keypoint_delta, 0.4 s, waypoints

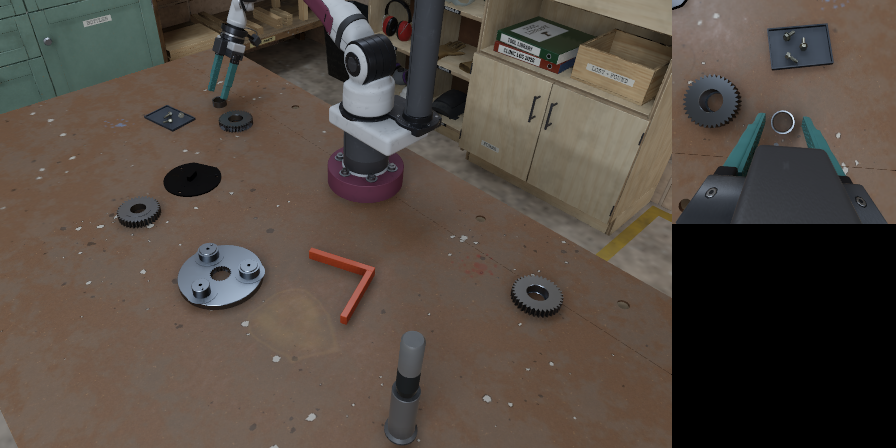R -318 717 1401, -33 89 -30, -66 1 75, 54. Camera 758, 0 65 76, 100 0 0

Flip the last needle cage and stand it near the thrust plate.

R526537520453457461454455462
